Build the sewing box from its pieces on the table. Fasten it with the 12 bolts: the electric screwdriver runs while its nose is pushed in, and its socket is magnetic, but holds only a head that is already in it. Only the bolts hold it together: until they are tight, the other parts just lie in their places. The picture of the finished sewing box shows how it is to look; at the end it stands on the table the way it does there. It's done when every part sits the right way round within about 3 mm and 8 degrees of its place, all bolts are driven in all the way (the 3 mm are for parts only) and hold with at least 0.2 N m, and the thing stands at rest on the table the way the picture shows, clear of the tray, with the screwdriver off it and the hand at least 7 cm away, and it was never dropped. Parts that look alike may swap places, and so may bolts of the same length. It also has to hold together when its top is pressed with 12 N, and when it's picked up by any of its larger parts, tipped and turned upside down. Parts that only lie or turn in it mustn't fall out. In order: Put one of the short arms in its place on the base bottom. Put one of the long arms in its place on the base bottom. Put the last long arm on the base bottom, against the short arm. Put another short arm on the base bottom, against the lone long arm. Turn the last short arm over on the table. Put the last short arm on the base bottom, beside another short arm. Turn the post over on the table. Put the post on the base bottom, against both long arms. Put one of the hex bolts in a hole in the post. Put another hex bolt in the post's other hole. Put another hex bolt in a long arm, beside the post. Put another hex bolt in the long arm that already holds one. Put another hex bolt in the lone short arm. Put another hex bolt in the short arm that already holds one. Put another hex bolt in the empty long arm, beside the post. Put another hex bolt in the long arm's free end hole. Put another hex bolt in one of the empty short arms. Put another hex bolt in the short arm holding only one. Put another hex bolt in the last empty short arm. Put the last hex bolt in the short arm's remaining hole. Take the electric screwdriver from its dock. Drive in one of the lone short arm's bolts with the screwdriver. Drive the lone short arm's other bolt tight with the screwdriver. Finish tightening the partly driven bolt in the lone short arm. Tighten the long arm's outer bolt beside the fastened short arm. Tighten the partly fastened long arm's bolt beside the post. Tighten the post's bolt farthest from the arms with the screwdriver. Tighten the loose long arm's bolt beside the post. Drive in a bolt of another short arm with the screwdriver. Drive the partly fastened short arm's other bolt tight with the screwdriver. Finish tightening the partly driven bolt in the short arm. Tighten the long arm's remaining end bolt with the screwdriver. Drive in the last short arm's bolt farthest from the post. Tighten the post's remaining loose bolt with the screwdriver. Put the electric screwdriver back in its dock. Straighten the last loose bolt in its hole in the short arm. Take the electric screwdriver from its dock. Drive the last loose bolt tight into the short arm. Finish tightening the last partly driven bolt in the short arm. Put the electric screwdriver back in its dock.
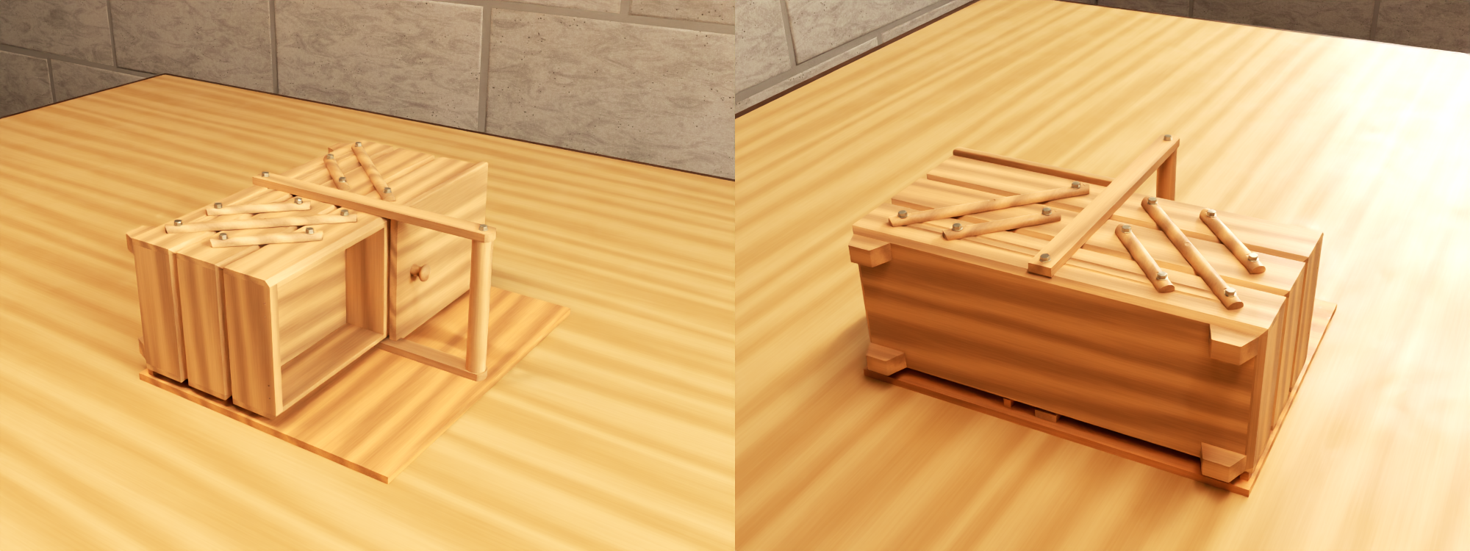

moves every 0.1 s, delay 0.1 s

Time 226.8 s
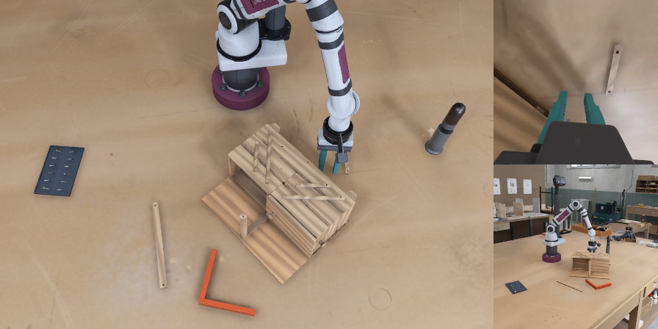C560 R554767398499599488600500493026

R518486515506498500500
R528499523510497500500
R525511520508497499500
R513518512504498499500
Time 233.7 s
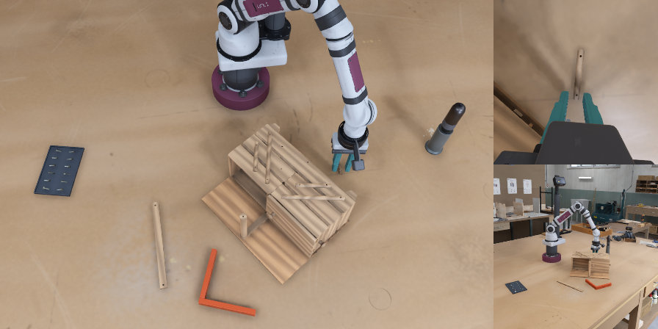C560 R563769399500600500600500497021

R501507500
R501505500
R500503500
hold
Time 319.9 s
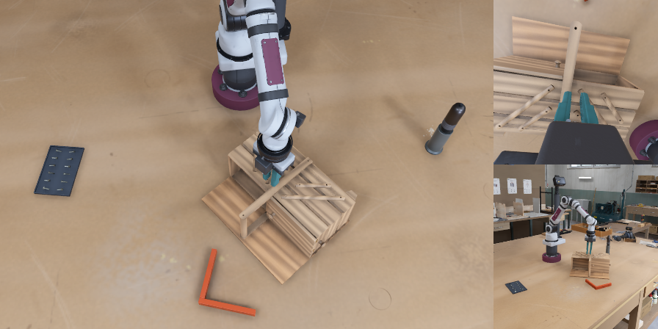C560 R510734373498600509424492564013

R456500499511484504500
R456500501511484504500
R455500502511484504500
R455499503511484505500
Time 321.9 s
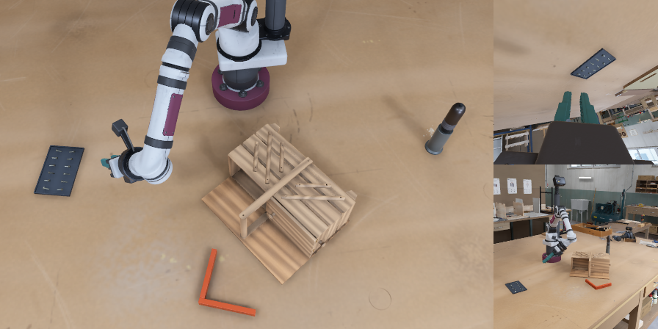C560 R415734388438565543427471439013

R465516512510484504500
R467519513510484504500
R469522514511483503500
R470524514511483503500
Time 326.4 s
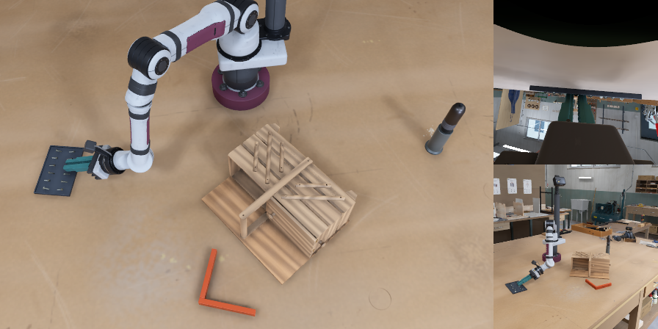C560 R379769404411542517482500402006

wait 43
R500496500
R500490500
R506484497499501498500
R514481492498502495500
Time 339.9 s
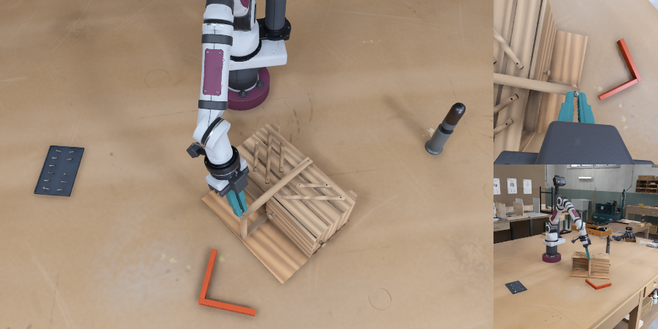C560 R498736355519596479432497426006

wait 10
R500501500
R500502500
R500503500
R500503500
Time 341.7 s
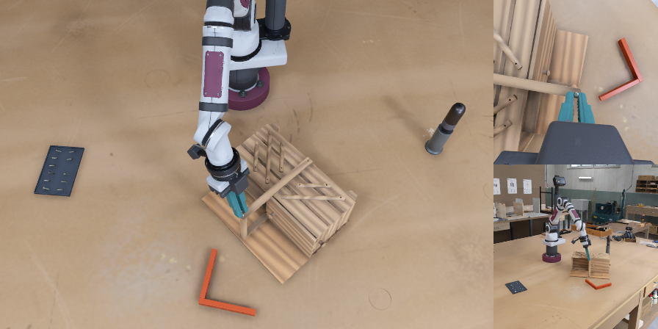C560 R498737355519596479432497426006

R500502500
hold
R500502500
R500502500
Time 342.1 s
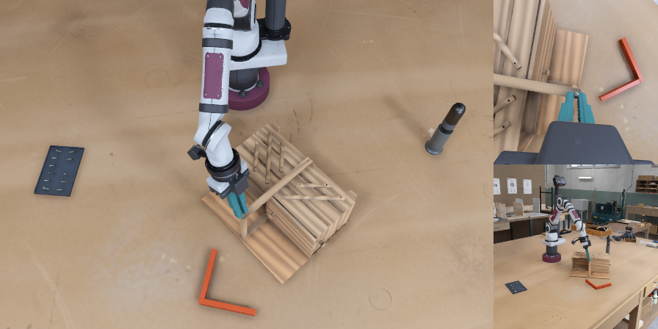C560 R498738355519596479432497426006

R500502500
R500502500
R500502501
hold
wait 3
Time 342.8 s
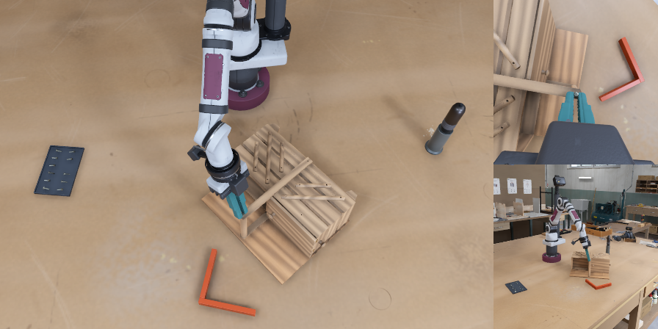C560 R498738355519596479432497426006

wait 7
R500502501501500500506
hold
R500501501
R500500500
hold
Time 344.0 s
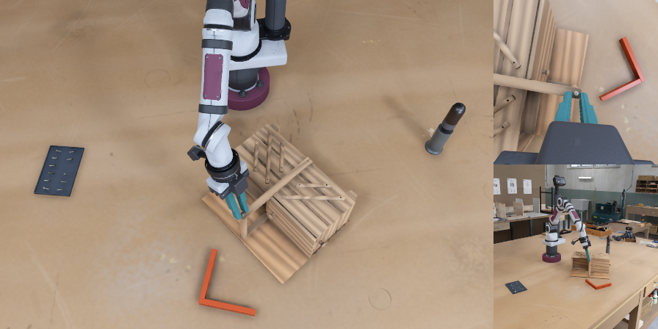C560 R498738355519596479432498426012

hold
hold
hold
hold
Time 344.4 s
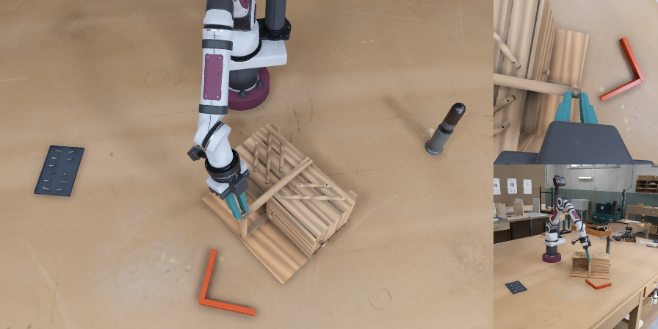C560 R498738355519596480432498426012

hold
hold
hold
hold
hold
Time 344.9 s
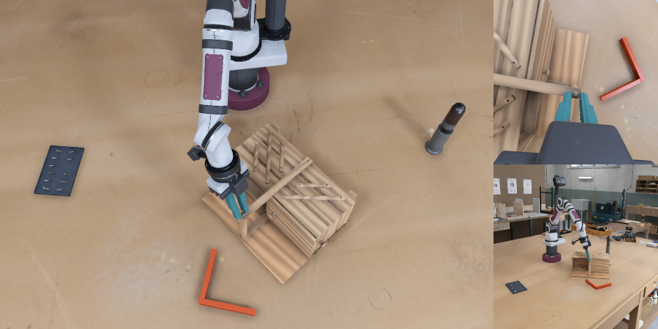C560 R498738355519596480432498426012

hold
hold
hold
hold
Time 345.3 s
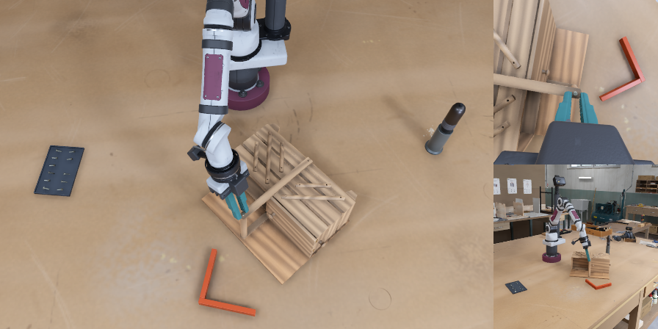C560 R498738355519596480432498426012

hold
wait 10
R500498500
R500492500
R495488502500500501504
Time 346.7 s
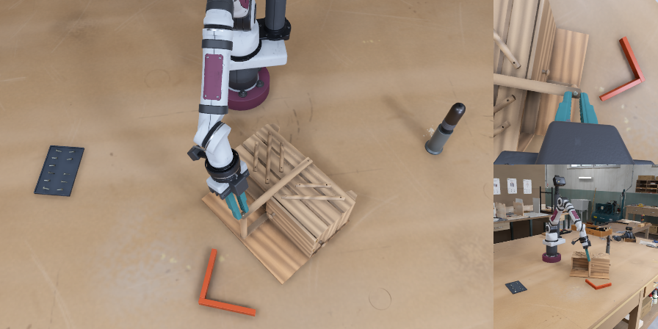C560 R498738355519596480432498426012

R484489505502498505500
R471496508504496509500
R458505511506494513500
R450511514507493516497
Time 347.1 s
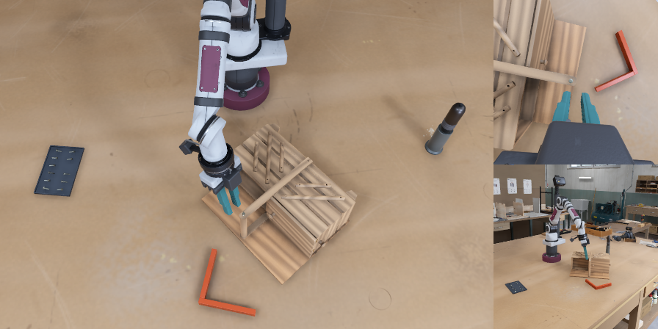C560 R491734357513598482435495424016

R447513516507493517500
R447514518507493517500
R448514519507493517500
R447513521507493518500
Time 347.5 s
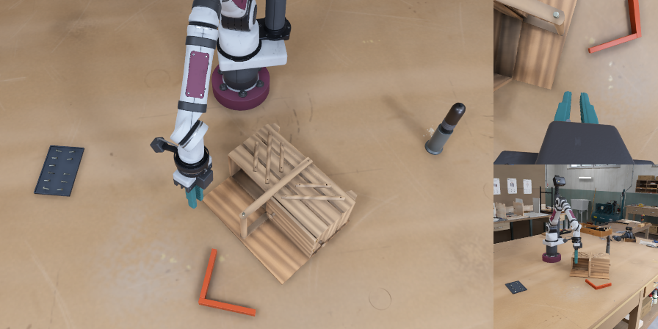C560 R466740364489599493447488416013

R447513521507493518500
R447512521507493518500
R448512523507493518500
R449512524507493517500
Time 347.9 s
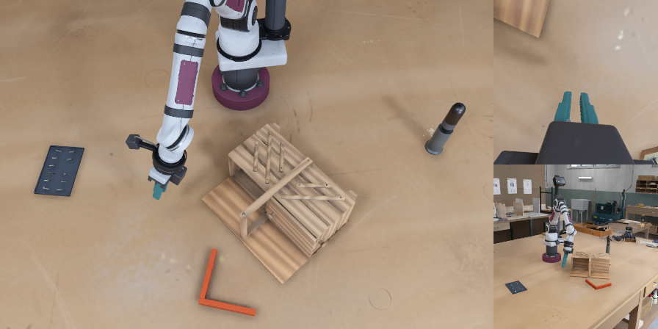C560 R443746373465594500460485410013

R450512524507493517500
R451512524507493518500
R453511523507493517500
R455511523506493516500
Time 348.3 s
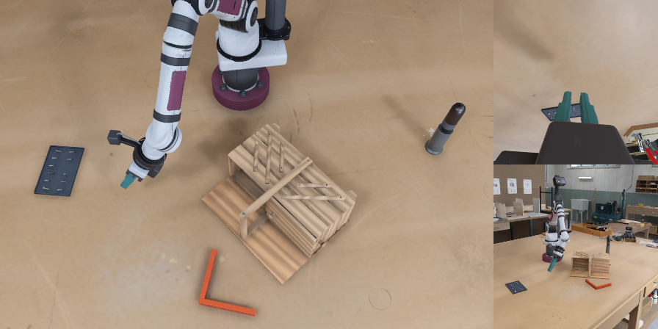C560 R422751384444582504473486405013

R457510524506494516500
R460509524506494515500
R461509524506494515500
R460509526506494515500
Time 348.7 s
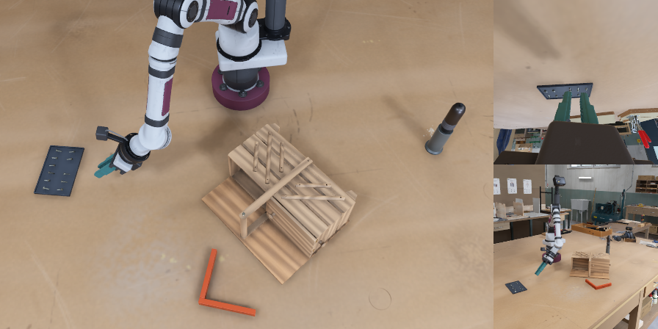C560 R403755394427568505484490402013

R460510527506493516500
R461511526506493515500
R465513526505494514500
R474516521504495512500
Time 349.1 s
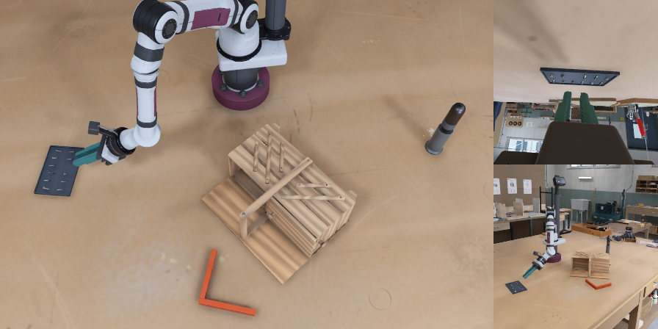C560 R388759404415553503494496400013

R486520512503497507500
R495517505501499503500
R499509502
hold
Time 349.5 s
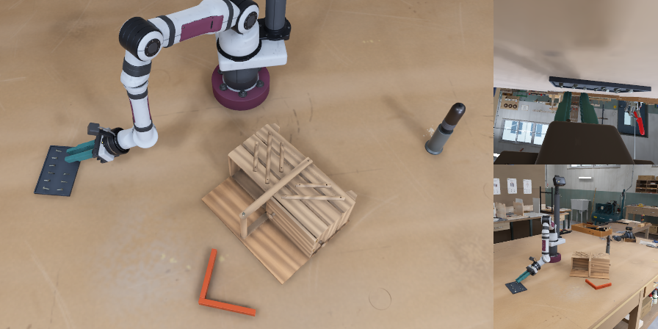C560 R380766410409542501499500400013

hold
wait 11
R500501500
R499503500500499500500
R499505500500498500500
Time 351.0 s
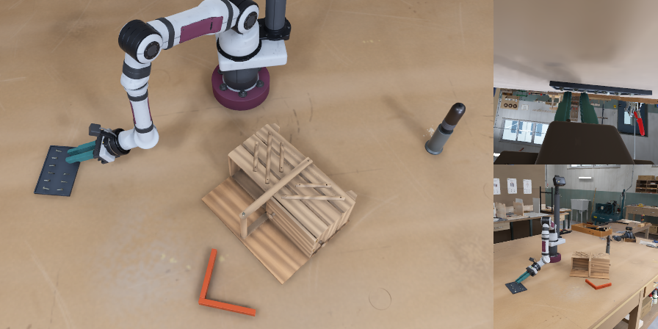C560 R380767410409542500500500400013

R499505500
R499504500
hold
hold
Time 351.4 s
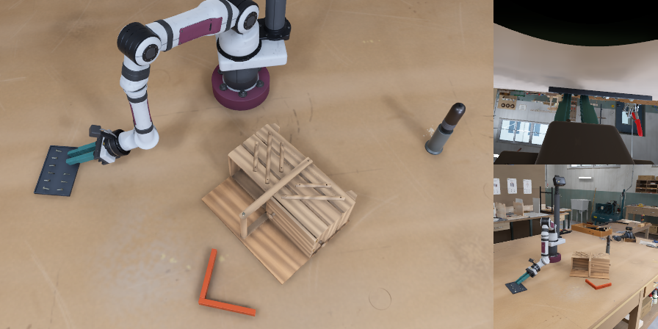C560 R380769410409542499501500400013

R500501500500500500495
hold
hold
R500501500500500500497
hold
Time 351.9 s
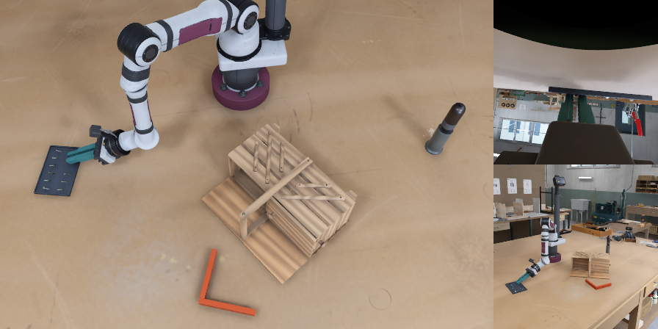C560 R380769410409542499501500400006

hold
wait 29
R501498500
R501492500
R502485499500501498500
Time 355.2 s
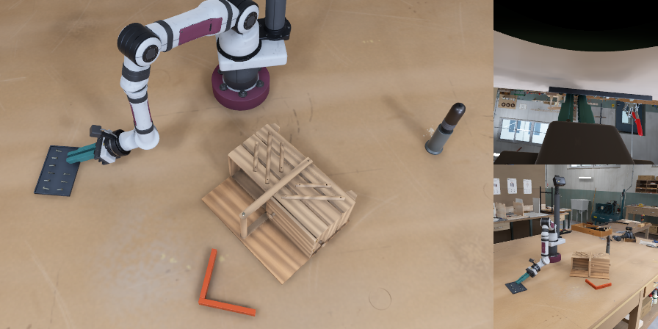C560 R380768410409542499501500400006

R508477495499502497500
R516472489497503495500
R525470484496505492500
R531469480495506490500
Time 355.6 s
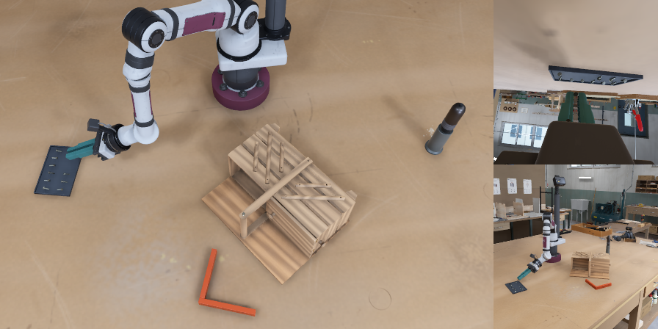C560 R385757406412547501498497400006

R533470478495506489500
R532472479495506489500
R531472480495506489500
R532472480495507489500
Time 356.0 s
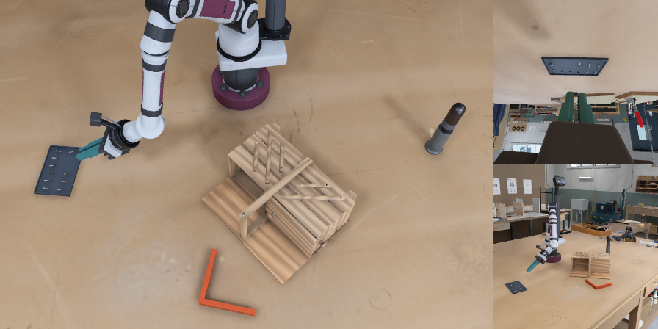C560 R397746399419559504489491401006

R535473479494507489500
R539475479494507488500
R543479480494507488500
R547483482494507487500
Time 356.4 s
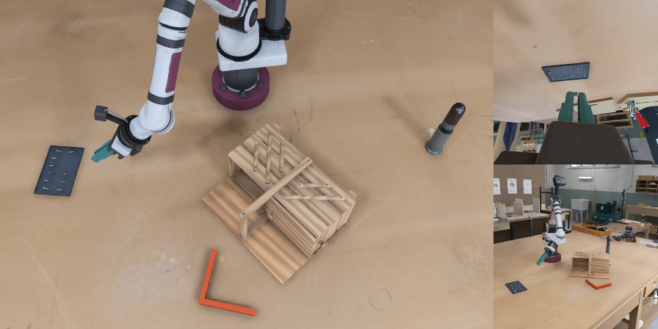C560 R413735390431572506477486404006

R550487484494507487500
R552491486494507487500
R553496488494507487500
R555499491494507487500
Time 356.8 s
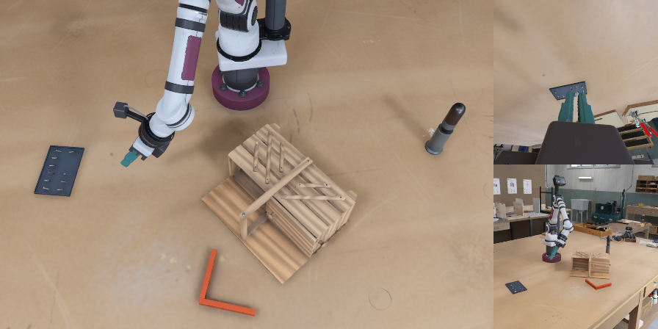C560 R437728383447585505463482409006

R555501493495507488500
R555502493495507488500
R555502494494506487500
R555502495494506487500
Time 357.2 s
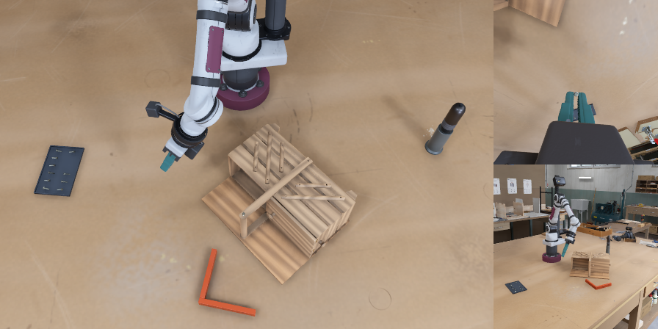C560 R461728380462592502451482415006

R556502496495507487500
R557502497495507487500
R556501499494507487500
R555501502494507486500
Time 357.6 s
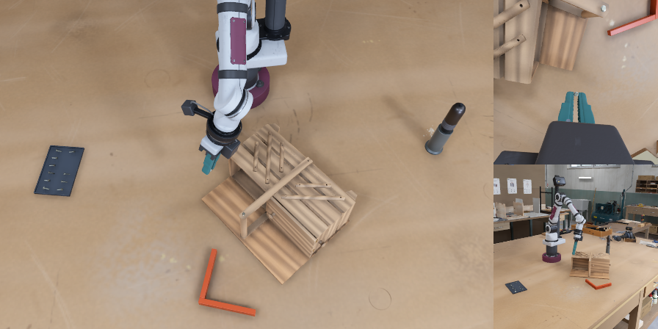C560 R485729378478597497441484421006

R555501504494507486500
R555501507494507487500
R555500510494506487500
R554500514495506486500
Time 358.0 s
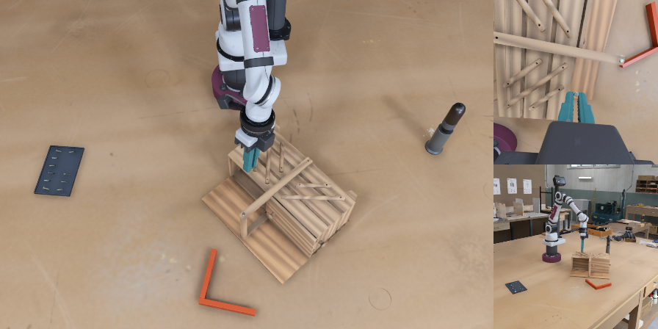C560 R508729381494599488430488429006

R553499517495507486500
R549500518495506487500
R544503516496505489500
R534507512497504491500
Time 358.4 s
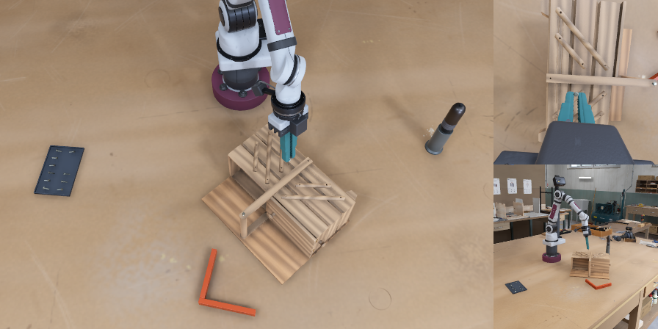C560 R528729387508598481423494436006

R519513507498502494500
R508514503
R503508502
hold
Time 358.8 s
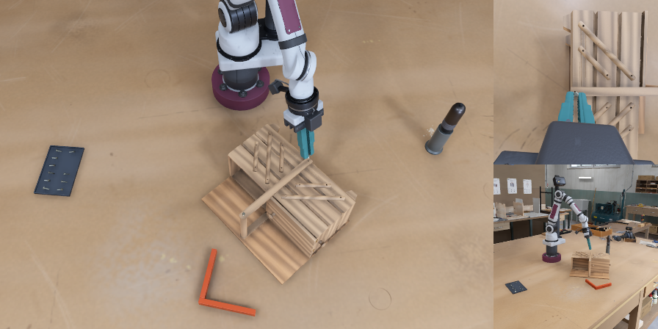C560 R537734390515596477421498439006

hold
hold
hold
hold
hold
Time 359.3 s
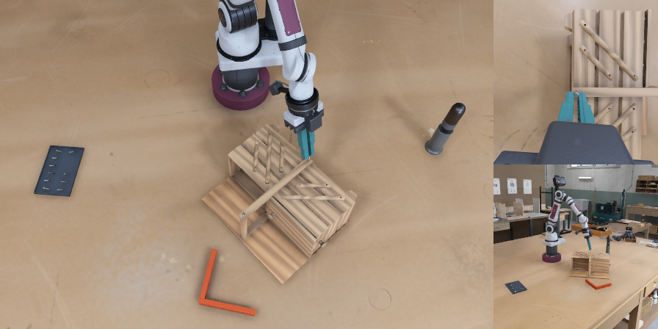C560 R537734390515596477421498439006

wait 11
R500501499
R499503499
R499505499
hold
R500501500
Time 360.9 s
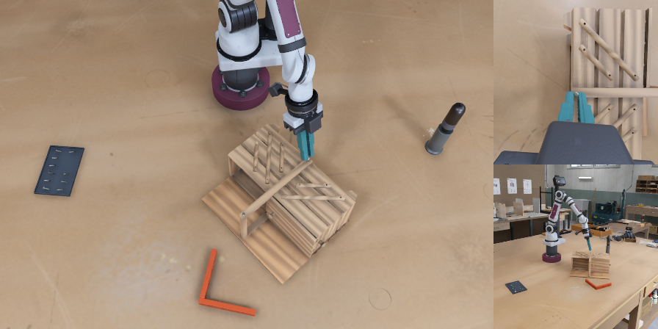C560 R537736390515596477421498439006

hold
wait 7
R500501500
R500502500
R500502500
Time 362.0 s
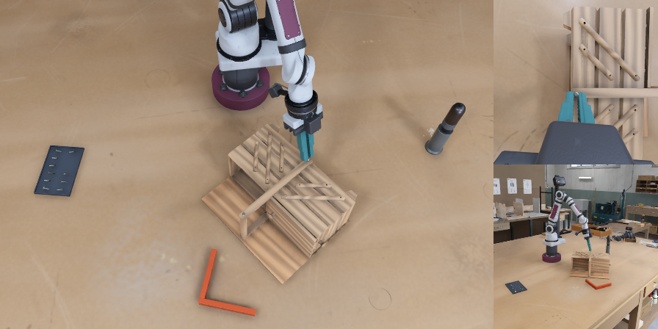C560 R537736390515596477421498439006

R500502500
R499502500
R499502500
R500503500
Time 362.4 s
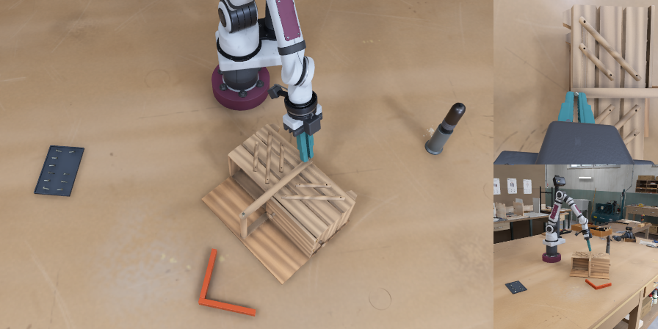C560 R537737390515596477421498439006

hold
R500502500
hold
R500501500
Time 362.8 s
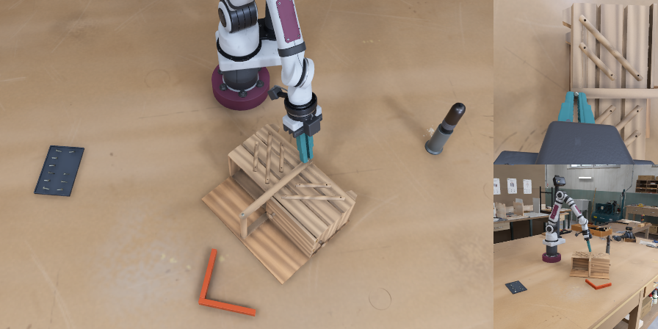C560 R537738390515596477421498439006

hold
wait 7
R500500500500501500506
hold
hold
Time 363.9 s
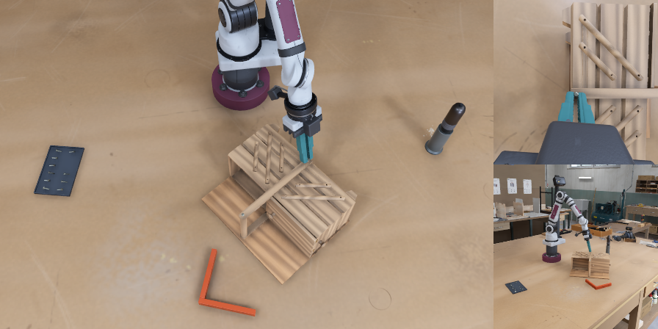C560 R537738390515596477420498440006

hold
hold
hold
hold
